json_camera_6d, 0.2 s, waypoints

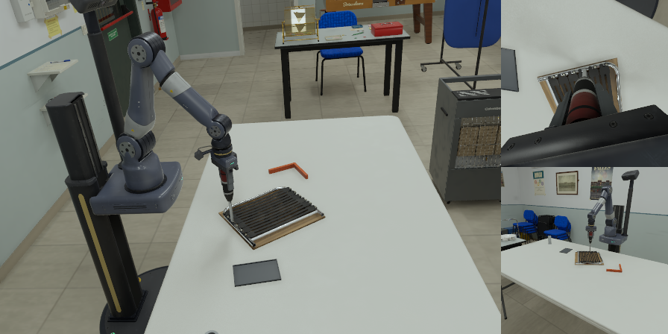R -82 61 1579, 9 88 47, -54 -35 76, 37. Base. Camera 986, -10 -87 -48
{"arm": {"position": [-0.082, 0.061, 1.579], "rotation": [-0.835, 0.329, -0.441, -0.542, -0.354, 0.762], "gripper": 0.037}, "base": [0.000, 0.000, 0.000]}

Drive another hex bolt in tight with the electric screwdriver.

{"arm": {"position": [-0.084, 0.057, 1.577], "rotation": [-0.836, 0.328, -0.441, -0.542, -0.358, 0.760], "gripper": 0.000}, "base": [0.000, 0.000, 0.000]}
